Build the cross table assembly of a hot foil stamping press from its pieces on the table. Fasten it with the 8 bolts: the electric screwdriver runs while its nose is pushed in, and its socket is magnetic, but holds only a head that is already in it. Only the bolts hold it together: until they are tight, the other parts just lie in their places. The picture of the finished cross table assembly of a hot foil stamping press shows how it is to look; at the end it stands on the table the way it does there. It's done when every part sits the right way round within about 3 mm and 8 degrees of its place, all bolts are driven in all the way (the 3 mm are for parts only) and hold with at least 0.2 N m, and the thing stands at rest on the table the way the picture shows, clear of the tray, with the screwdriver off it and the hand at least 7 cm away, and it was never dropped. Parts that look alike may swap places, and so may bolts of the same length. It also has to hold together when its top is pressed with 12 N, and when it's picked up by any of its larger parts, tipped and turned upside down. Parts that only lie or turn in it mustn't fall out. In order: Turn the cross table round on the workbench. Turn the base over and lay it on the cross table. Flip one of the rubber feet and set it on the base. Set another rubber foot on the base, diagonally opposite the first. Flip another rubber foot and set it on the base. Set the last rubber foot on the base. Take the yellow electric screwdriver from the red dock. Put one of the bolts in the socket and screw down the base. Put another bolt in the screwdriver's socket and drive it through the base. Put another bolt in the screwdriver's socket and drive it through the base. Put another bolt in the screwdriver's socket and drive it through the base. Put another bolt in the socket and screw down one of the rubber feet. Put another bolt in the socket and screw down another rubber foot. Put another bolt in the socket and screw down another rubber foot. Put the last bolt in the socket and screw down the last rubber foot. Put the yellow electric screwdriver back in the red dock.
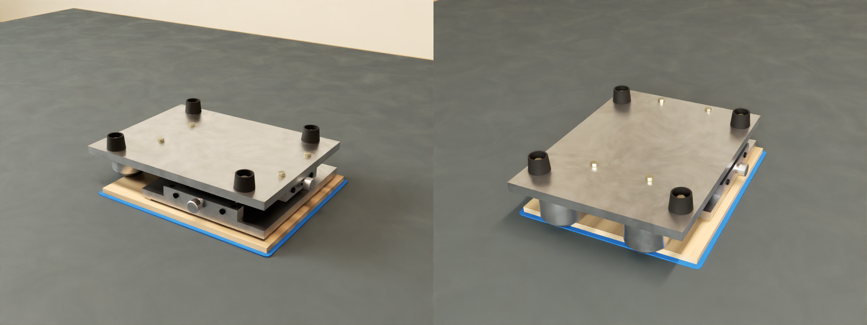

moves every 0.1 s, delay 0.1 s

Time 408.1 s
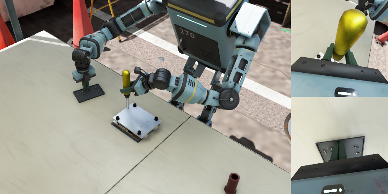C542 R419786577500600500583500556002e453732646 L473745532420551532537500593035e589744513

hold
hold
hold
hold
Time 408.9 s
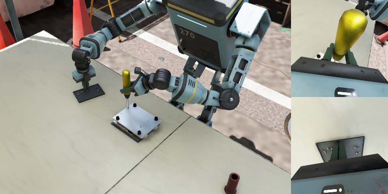C542 R419786577500600500583500556002e453732646 L473745532420551532537501593035e590744513

hold
hold
hold
L499506500
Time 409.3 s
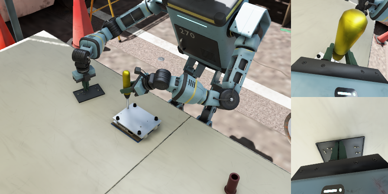C542 R419786577500600500583500556002e453732646 L473745532420551532537501593035e590744513

hold
hold
hold
hold
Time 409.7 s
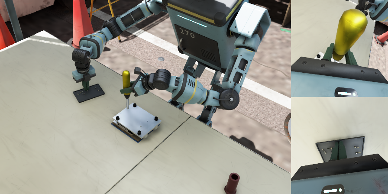C542 R419786577500600500583500556002e453732646 L473745532420551532537500593035e590744513

L500506501499501499500
hold
hold
hold
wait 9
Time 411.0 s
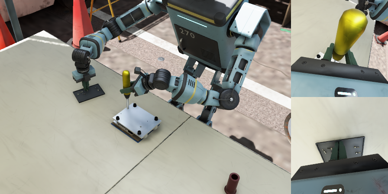C542 R419786577500600500583500556002e453732646 L473745532420551532537501593035e590744513

hold
hold
hold
hold
